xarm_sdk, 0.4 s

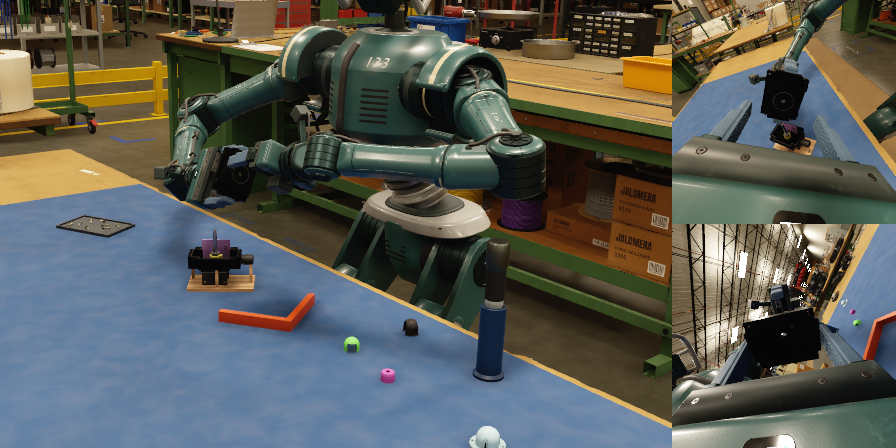R 375 -42 975, 1 96 27, 51 23 -83, 90. L 376 33 997, -1 -95 -31, -87 17 -47, 86. Base. Camera 1231 1306 1377, -60 -74 -30, -78 63 2
right.set_servo_cartesian([374.7, -41.5, 975.2, -71.9, -29.0, -9.6])
right.set_gripper_position(693)
left.set_servo_cartesian([376.2, 32.6, 996.8, -123.5, -55.8, -152.2])
left.set_gripper_position(665)
base.move(0.0, 0.0, 0.0)

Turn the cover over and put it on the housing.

right.set_servo_cartesian([376.3, -36.3, 977.4, -69.4, -28.2, -10.6])
right.set_gripper_position(617)
left.set_servo_cartesian([376.6, 19.6, 992.6, -123.3, -55.4, -152.3])
